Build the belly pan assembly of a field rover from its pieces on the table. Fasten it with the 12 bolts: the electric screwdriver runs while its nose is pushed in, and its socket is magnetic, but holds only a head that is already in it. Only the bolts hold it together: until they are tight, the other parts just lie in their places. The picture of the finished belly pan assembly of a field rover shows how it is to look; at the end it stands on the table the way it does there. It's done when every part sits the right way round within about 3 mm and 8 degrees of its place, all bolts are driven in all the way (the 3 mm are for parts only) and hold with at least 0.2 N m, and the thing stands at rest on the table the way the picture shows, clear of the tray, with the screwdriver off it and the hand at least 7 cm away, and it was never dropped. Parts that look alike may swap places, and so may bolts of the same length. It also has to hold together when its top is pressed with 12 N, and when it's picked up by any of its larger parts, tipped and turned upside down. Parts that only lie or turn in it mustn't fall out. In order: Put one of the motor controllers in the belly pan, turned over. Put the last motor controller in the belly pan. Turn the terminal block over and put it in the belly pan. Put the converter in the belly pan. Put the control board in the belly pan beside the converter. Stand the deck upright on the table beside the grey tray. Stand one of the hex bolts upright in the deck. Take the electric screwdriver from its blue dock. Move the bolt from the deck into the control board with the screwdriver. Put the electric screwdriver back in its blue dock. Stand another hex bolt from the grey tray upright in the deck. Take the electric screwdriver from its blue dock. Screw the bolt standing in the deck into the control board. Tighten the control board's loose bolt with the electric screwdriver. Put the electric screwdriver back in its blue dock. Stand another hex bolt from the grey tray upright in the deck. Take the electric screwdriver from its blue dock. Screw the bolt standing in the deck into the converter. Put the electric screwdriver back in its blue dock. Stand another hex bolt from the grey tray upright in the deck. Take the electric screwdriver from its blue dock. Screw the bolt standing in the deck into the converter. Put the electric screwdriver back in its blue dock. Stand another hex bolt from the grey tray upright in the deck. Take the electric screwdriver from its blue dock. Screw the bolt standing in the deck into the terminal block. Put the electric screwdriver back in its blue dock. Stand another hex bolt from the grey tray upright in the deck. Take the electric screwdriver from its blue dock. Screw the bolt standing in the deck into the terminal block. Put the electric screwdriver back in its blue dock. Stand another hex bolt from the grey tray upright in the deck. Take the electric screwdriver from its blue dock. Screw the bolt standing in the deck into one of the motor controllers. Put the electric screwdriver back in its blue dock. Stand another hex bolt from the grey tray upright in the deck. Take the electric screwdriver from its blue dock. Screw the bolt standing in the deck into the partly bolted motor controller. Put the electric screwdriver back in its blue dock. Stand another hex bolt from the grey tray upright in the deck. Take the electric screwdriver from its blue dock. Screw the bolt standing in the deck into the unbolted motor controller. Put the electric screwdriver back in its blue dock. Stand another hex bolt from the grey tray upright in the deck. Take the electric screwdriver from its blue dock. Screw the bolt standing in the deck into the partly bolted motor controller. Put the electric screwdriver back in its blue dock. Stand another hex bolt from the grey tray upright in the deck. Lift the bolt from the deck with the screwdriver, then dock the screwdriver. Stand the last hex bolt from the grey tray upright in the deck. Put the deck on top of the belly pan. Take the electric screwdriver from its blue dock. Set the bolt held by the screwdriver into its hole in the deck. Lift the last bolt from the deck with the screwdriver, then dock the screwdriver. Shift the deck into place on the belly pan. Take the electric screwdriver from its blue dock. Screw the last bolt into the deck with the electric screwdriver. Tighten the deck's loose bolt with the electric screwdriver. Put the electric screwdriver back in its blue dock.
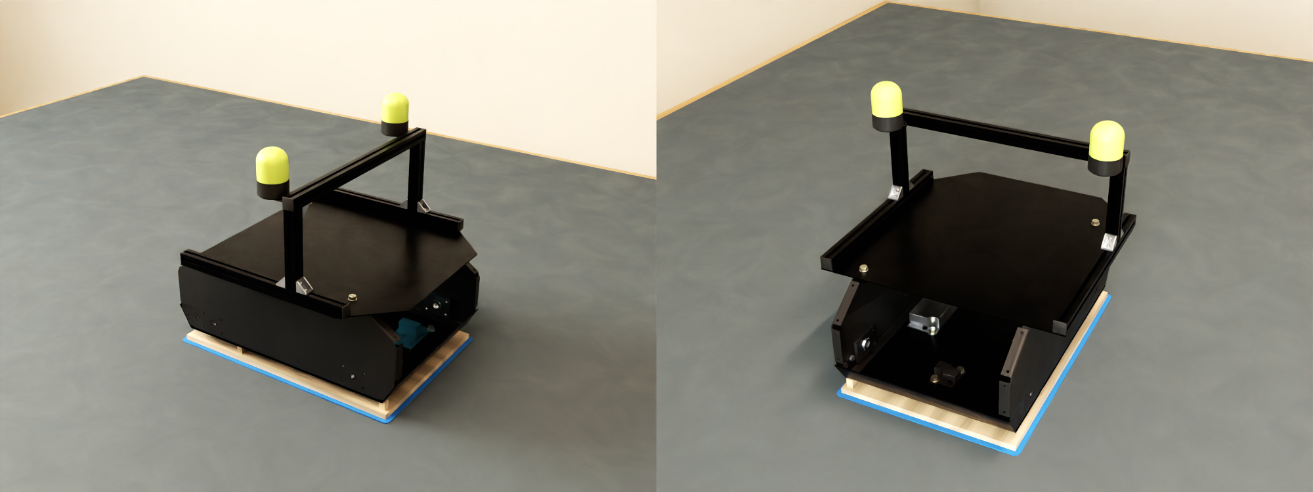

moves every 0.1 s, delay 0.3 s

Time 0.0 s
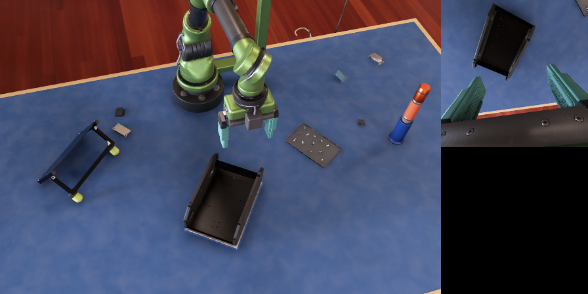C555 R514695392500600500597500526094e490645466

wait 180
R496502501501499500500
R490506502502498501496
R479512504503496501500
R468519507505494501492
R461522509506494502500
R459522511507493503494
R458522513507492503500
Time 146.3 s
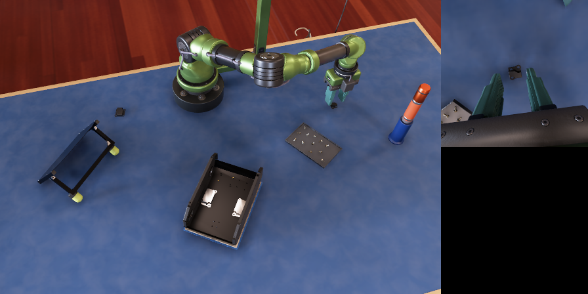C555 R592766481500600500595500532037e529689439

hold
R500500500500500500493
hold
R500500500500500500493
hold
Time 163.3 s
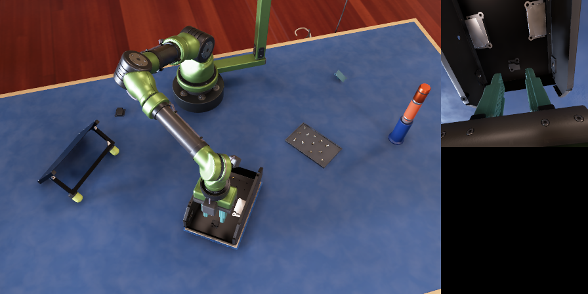C555 R496753373499600499593500464034e447683432

R480480516500499500505e483487520
R471485521500498500500
R466490524500497500500e481479533
R471495523501497500500e506459537
R478496519e526452534
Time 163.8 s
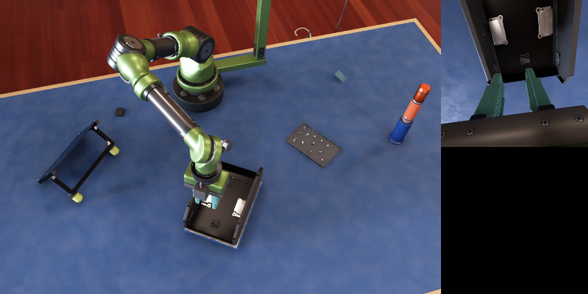C555 R490741378499600499594500466034e444676439

R481495515e529461528
R480496516500499500500e526470526
R474496524500498500500
R467496531500498500500
R466496533500497500500
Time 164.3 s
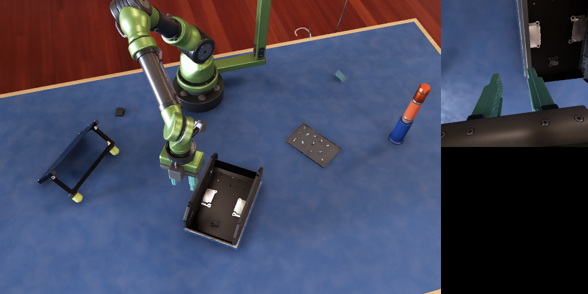C555 R476739389499600499595500469039e448657457

R467496533501497500500
R468498535501497500500
R469500536501496500505
R470501537501496500500
R471502538501496500503
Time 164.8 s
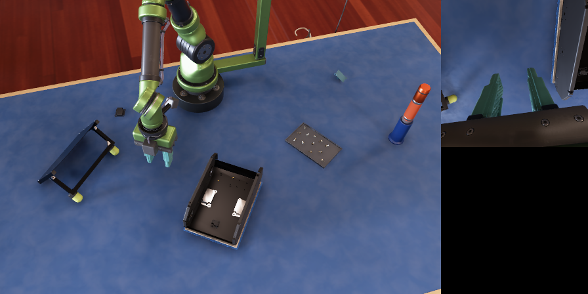C555 R458737406499600499596500474039e464643474

R472504538501496500500
R474505538500496500500
R476507539500496501500
R477509540501496501503
R476511540501496500500
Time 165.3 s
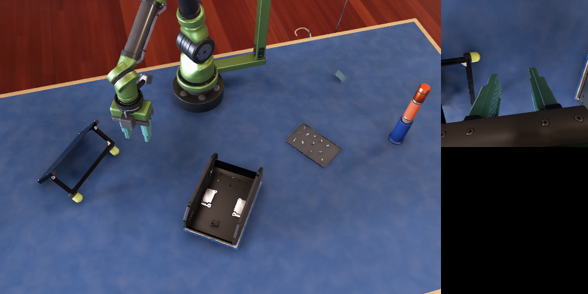C555 R443738425500600499598500480044e474640484

R474513540501496500505
R473515539501495500500
R474517538501495500500
R477519538501496501500
R482521537501496501500e489502490
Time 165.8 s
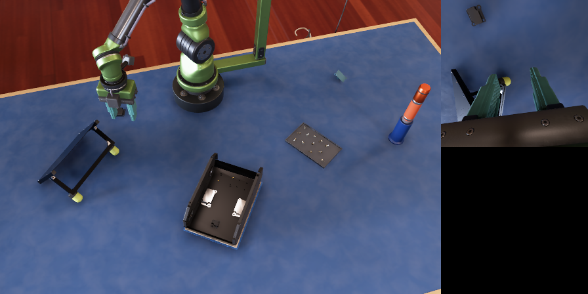C555 R428744449500600499599500489047e476639489

R488522536500496500500
R492522536500496500503e488503487
R495518528501498501500
R498511517501498501500
R498505509
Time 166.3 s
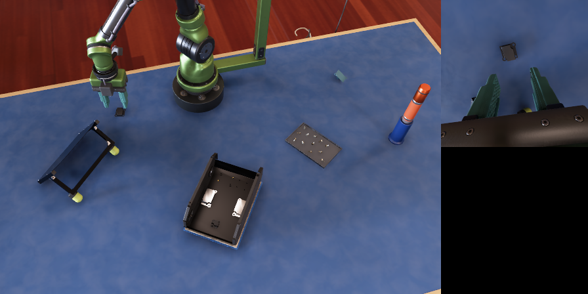C555 R419755469501600499600499497047e469640485

hold
hold
hold
hold
hold
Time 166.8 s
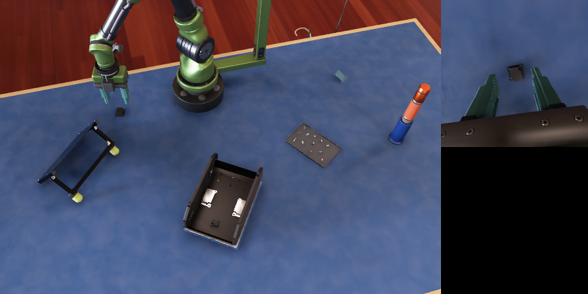C555 R417759476500600500600500499050e466641482

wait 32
R500504498500500500493
R500512495500498500500e492504485
R500517493
R500517494500499500504
R500515497500499500493e488507485
R501513499
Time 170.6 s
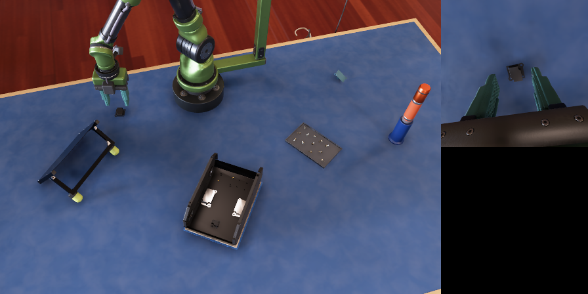C555 R417762474500600500600500500050e464642479

R500509500
R500503500500500500504
R500500500
hold
R500500500500500500493
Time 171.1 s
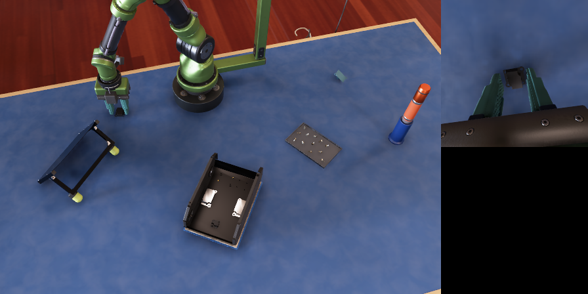C555 R418769473500600500600500502036e458646472

hold
hold
R500500500500500500504
R500500500500500500504
R500500500500500500504
R500500500500500500504
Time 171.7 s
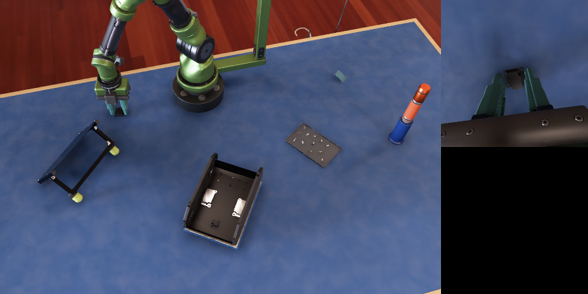C555 R418769473500600500600500502030e458646472

hold
R500500500500500500493
hold
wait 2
R500500500500500500504
R499500500500500500504
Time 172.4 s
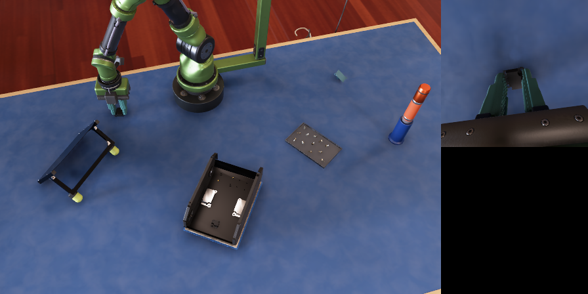C555 R418769473500600500600500502025e458646472

R500500500
hold
hold
hold
hold
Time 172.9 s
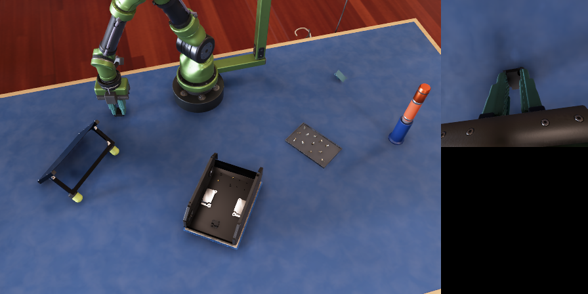C555 R417769473501600500600499502020e458646472

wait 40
R500499500
R500495499
R500489497
R501481491500498500500
R502475483500495500500
R504472473500491500500
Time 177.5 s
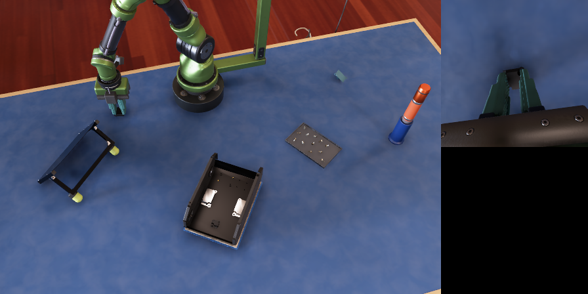C555 R418768473500600500600500502019e459645473

R507471465500489500500
R511473461500489500500
R514475459499488500500
R517477459499487500500
R518480460500487499500
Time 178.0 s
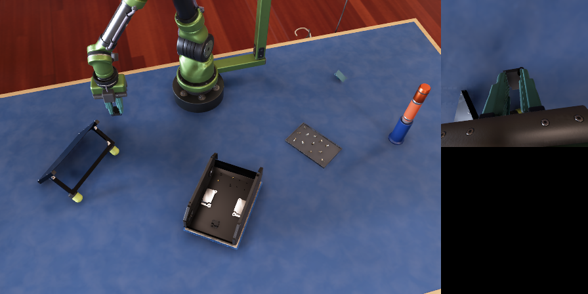C555 R419755461500600500599500514019e470641480

R521483461500488499500
R524485463500488500500
R528487464499487500500
R531488465499487499500
R533490467500487499500
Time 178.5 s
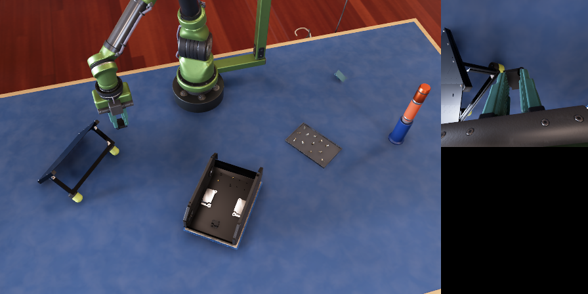C555 R429743439500600501593500537019e474640482

R535492470500488500500
R538493472500488500500
R541493473500488500500
R544495476499488500500
R545496480499488499500
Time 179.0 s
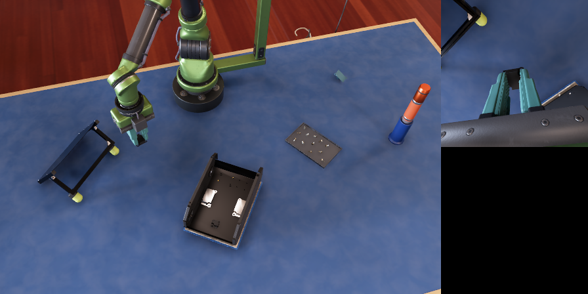C555 R446737420500600500582500558019e477640480

R547498482500488499500
R548500484500488500500
R548503488500488500500
R547505491500489499500
R547505493500489499500
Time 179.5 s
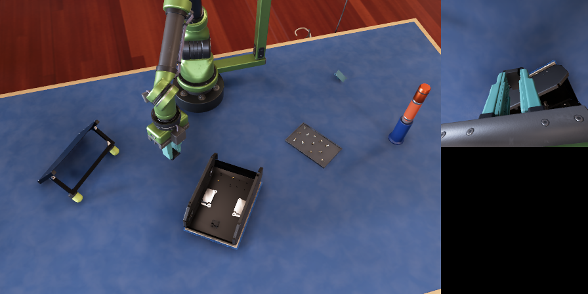C555 R470734408500600500566500575019e481641476

R548506495499489500500
R547509498499489500500
R545513501500490499500e516505490
R538518501500492499500
R529522500500494500500
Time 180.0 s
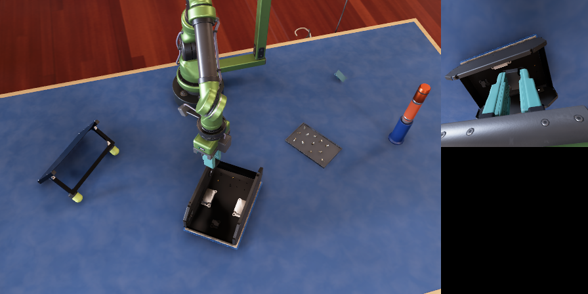C555 R497736403500600500548500588019e486643471

R515528500
R506534501500499499500
R501535501
R499532500
R499524499
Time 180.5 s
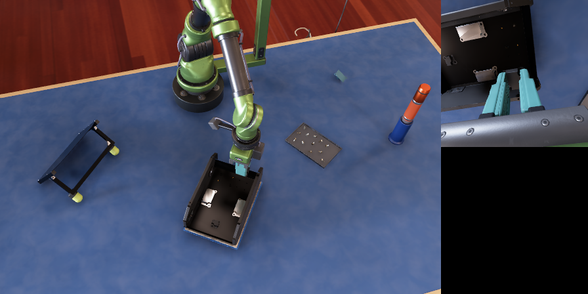C555 R515746403500600500536500593019e494646464

R500516500
R500508500
hold
hold
hold
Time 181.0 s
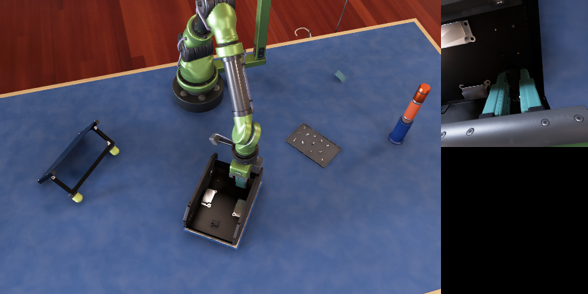C555 R515762403501600500536499593019e497651456

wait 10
R500501500
R499503500
R499505500
R500505500
R500504500
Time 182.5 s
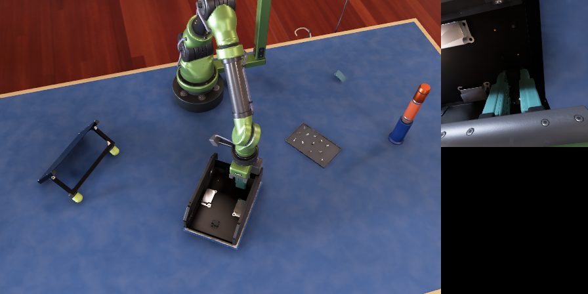C555 R515763403501600500536500593019e497651455

R499503500
R499503500
R500502500
hold
hold
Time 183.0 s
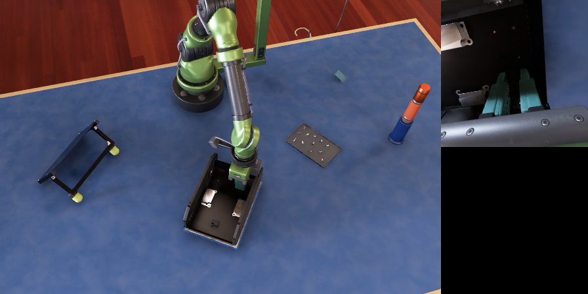C555 R515765403501600501536499593019e497652454

hold
R500501500499500500515
hold
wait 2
R500499500
R500490500
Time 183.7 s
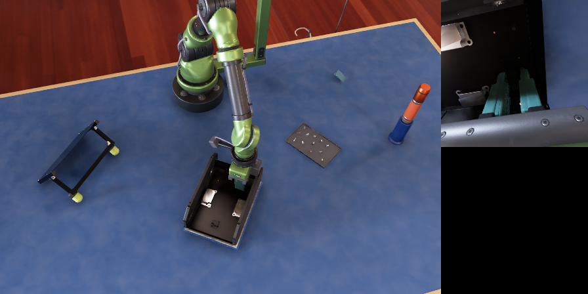C555 R515766403500600500536500593020e497652454

R499479499
R499475500
R500476501
R500485501
R500495500
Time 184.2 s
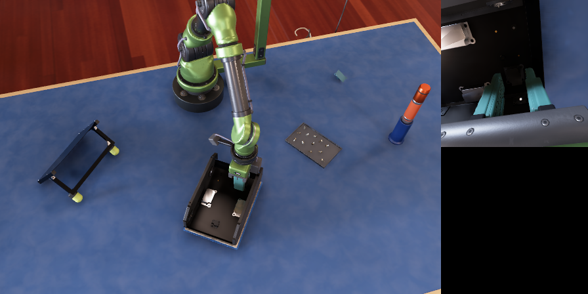C555 R514761403500600499536500593034e496650457

hold
hold
R500500500
hold
hold
hold
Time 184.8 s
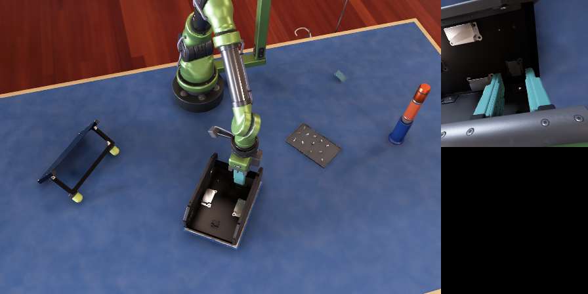C555 R514755403500600500536500593034e495648461

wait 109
R500498500
R500494500
R501487500
R503479501
R508474503500500500504
R518475507500501499500
R528479512
R537484516500502498500
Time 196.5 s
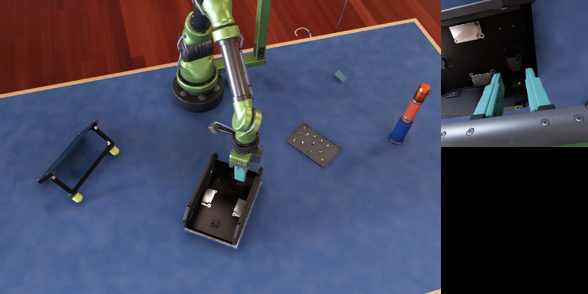C555 R515749404500600499536500593034e494646464

R542489518499503497500
R544492521499503497500
R544493524499502498500
R543494526499502498504
R542496527499503497503
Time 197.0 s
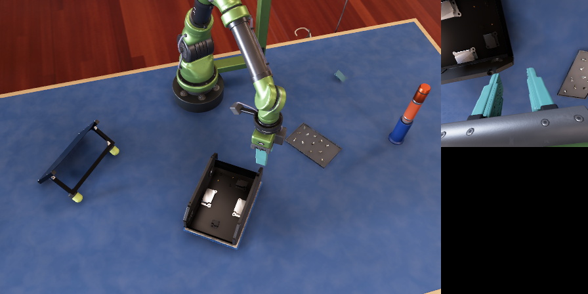C555 R531739410503600498539500592038e495644470

R540499529499503497500
R538501531499502497504
R536502533499502498500
R535503535499502498500
R533504536499502497500
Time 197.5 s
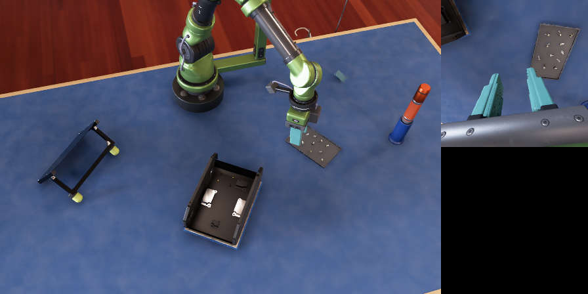C555 R555736425507600496543500590039e499644474

R531505537499503497503
R528506538499503498500
R526507539499502498500
R524508540499502497500
R523508541499502497500
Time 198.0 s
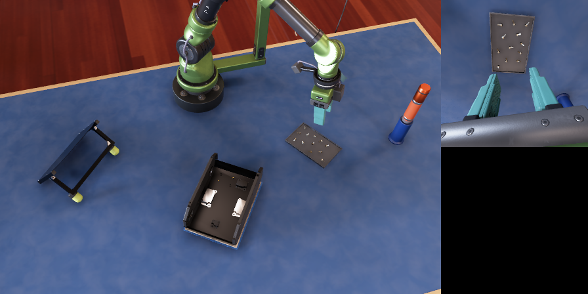C555 R572738442511599494547501588045e505645478

R521509542499502498500e513504506
R519511543499502498503e513506501
R518512543499503498500e514507499
R516513544499503498505e516508499
R513514546499502498500e517509500
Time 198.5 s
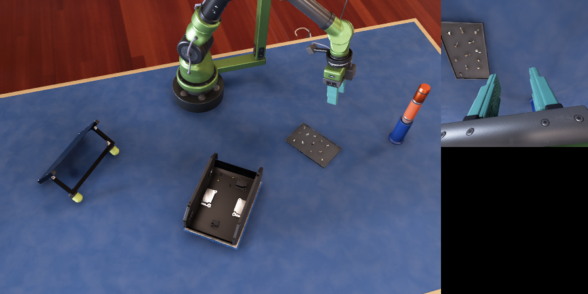C555 R587742467515598490551501586045e512646483

R511515546499502498500e519511501
R508517546500502498500e520512501
R506518545500502497500e521514502
R504517543499502498500e522516503
R503515538499502498505e521516503
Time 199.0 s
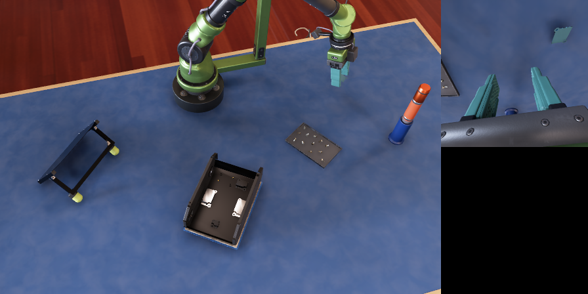C555 R595750492518598487555501584050e522651483

R502511527e516514501
R502507517500501499500e511510499
R501504508
R500501502500500500505
R500500499500500500497
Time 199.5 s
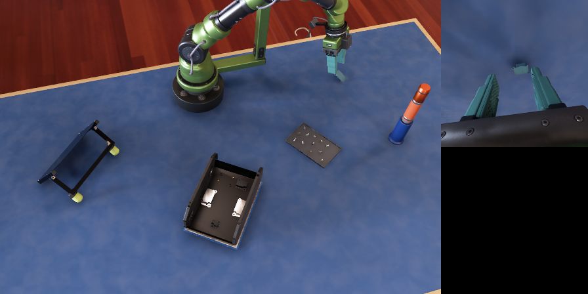C555 R597758513521597485557500582050e533660484

hold
hold
hold
hold
hold
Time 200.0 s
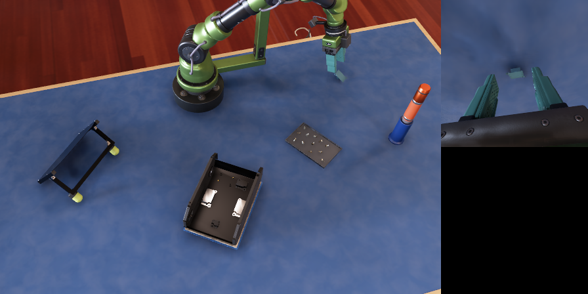C555 R597759515521597485558500581052e534661484

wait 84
R500500500500500500493
R506501496497499495500e501501500
R515502490492499489500e503503500
R517506489491499488504e507506500
R515509491493499489504e508509500
R509512494496499493505e509510497
R503514498e510512493
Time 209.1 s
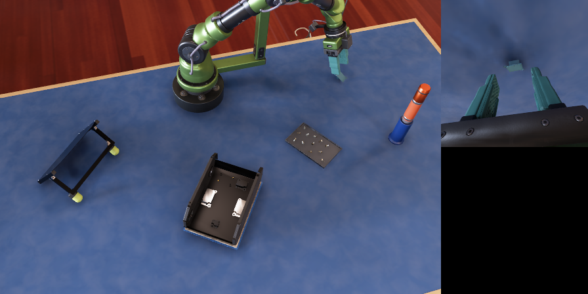C555 R601760512529594479557500582050e535662484

R500513499e509512493
R500510499
R500506500e504506497
hold
hold
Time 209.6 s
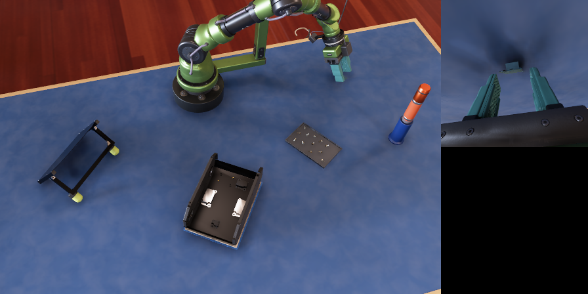C555 R605767510538589474556500583046e540667481

hold
R500500500500500500493
hold
R500500500500500500493
hold
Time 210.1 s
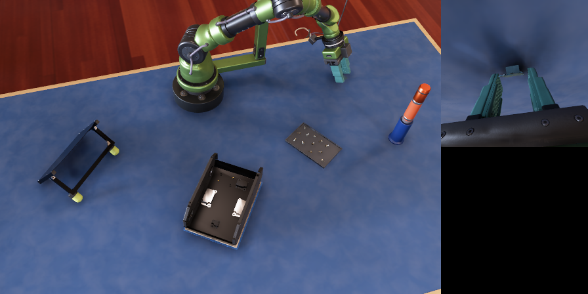C555 R605768510538589474556500583034e541669481

R500500500500500500493
hold
hold
hold
hold
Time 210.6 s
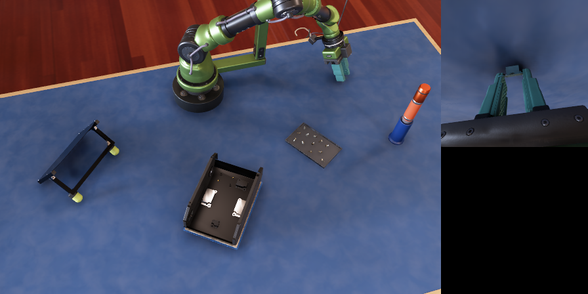C555 R605768510538589474556500583026e541669481

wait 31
R500497500
R500492500e498499496
R498489499502500503500
R495489497505500507500
R491492494509500513500
R485497491512500519500
R482500489515500523500e500516467
R481501488517500525500
